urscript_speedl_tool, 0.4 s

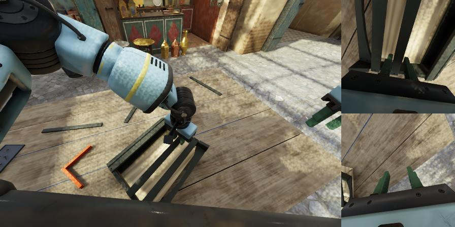R 462 281 204, 0 100 0, 99 0 -16, 46. L 34 431 234, 1 100 0, -75 1 66, 29. Base. Head 4 49. Camera 538, 0 75 66, 100 0 0

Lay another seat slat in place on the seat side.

speedl(in_tool([0.000, 0.000, 0.000, 0.00, 0.00, 0.00]), a=5) # right
rq_move(149) # right
speedl(in_tool([0.023, 0.046, -0.075, 0.00, 0.00, 0.06]), a=5) # left
rq_move(188) # left
set_base([0.000, 0.000, 0.000])
set_head([0.00, 0.00])
